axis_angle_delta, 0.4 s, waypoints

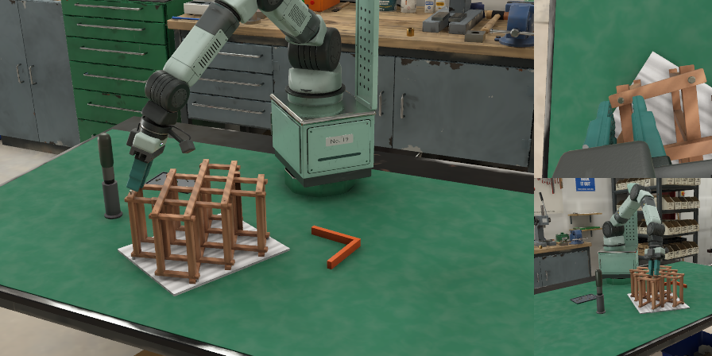R 542 262 199, 39 -5 -92, -47 -87 -15, 21. Camera 738 1894 896, -27 -88 -40, -95 31 -3

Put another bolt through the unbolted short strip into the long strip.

position: -2.0 -7.0 1.5; rotation: 0.40 0.70 -0.59 15.8
